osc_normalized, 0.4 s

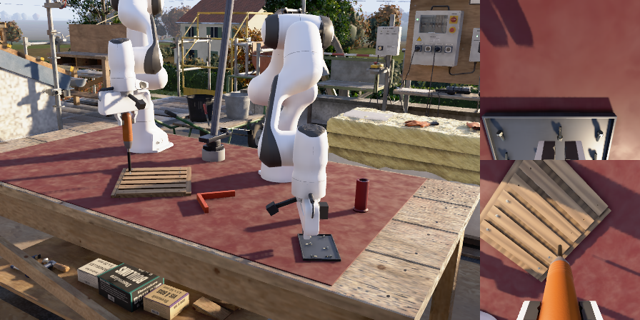R 429 -68 991, 1 5 -100, 99 -17 0, 34. L 541 702 800, 0 0 -100, -85 -53 0, 9. Camera 1625 1195 1341, -80 -52 -28, -55 84 1

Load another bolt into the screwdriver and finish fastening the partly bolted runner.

[0.000, 0.000, -0.007, 0.000, 0.000, 0.000, 0.38, 0.000, 0.000, -0.019, 0.000, 0.000, 0.000, 0.77]
